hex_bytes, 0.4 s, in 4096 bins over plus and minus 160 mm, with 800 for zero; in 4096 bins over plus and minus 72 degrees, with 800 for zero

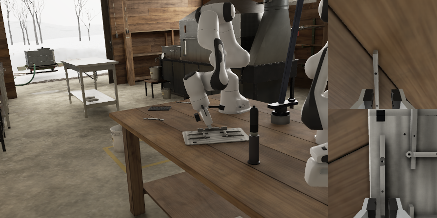R 202 484 1546, 31 95 1, 3 0 -100, 16. L 468 472 784, 0 100 1, -99 0 14, 24. Camera 523, -2 24 97, 100 6 0

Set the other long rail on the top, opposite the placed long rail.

86A8006C8800800800CB280978E94D80880A80EB2C
